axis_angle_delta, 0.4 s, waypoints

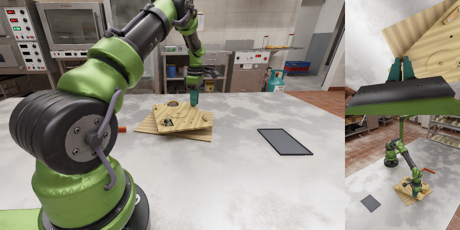R 504 -240 57, 0 -1 -100, -88 47 0, 11. Camera -174 -122 314, 90 -2 -43, -3 -100 -1

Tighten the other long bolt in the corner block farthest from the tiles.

position: 0.4 0.0 0.1; rotation: 0.00 0.01 1.00 36.7
